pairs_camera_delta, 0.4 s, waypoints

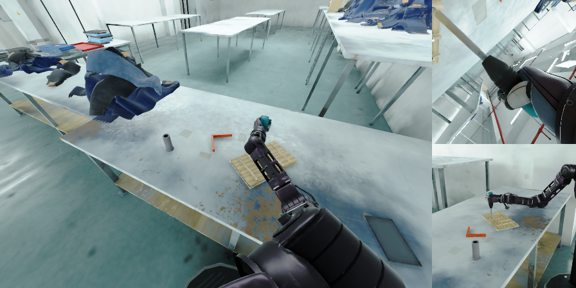R 260 -95 722, 88 -33 35, -48 -56 68, 0, tips 14 38 101, 18 43 103, 4 39 101, -9 39 100, -23 51 92. Base. Head -34 44. Camera 630, 0 -71 -70

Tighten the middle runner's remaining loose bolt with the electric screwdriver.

position x=+0 y=+3 z=+2 rotation rx=-0.1 ry=-0.2 rz=+0.1 thumb thumb_x=+5 thumb_y=+20 thumb_z=-10 index index_x=-1 index_y=-20 index_z=-12 middle middle_x=+0 middle_y=+0 middle_z=+0 little little_x=+0 little_y=-1 little_z=+0 | base forward=+0 left=+0 turn_left=+0.0
